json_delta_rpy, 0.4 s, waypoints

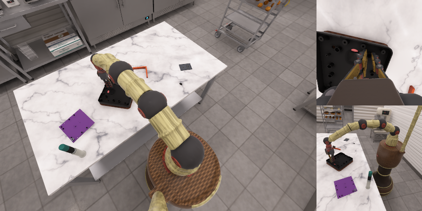R 842 30 47, -1 0 -100, 84 -54 -1, 14. Base. Camera 32 151 976, 38 -30 -88, -62 -78 0

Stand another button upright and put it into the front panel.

{"arm": {"position": {"x": -2.0, "y": 2.5, "z": -2.2}, "rotation": {"roll": 0.0, "pitch": -0.2, "yaw": 0.0}, "grip": 0.06}, "base": {"forward": 0.0, "left": -0.1, "turn_left": 0.0}}
